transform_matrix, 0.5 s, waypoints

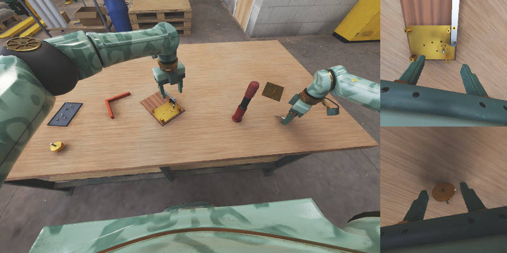R 486 -495 32, 0 0 -100, -63 77 0, 62. L 606 36 121, 1 3 -100, 40 -91 -2, 70. Base. Camera 173 -7 511, 54 -5 -84, -9 -100 0
right matrix: -0.773 -0.635 0.001 0.486 -0.635 0.773 -0.003 -0.495 0.001 -0.003 -1.000 0.032; gripper: 0.062
left matrix: 0.914 0.405 0.013 0.606 0.405 -0.914 0.026 0.036 0.022 -0.019 -1.000 0.121; gripper: 0.070
base: 0.000 0.000 0.000

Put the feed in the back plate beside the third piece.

right matrix: -0.773 -0.634 0.003 0.486 -0.634 0.773 -0.003 -0.495 0.000 -0.004 -1.000 0.026; gripper: 0.022
left matrix: 0.914 0.405 0.012 0.606 0.405 -0.914 0.026 0.036 0.022 -0.019 -1.000 0.121
